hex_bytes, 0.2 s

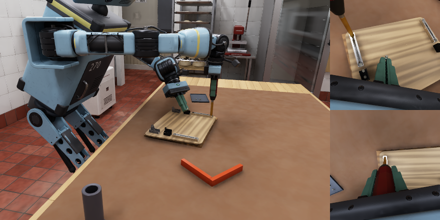R 213 294 1028, 0 100 -1, -23 0 -97, 30. L 94 368 1020, 40 75 -53, -80 0 -60, 2. Base. Camera 426, 1 35 94, 100 -2 0

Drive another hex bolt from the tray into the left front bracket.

800800800800800800FF67F28218ED7F9806804FEE800800800
